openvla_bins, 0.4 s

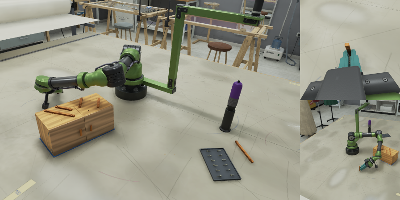R -465 -49 1128, -16 8 98, 99 -2 17, 8. Camera 1348, 6 -86 -51

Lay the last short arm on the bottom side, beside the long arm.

133 116 114 122 124 123 15
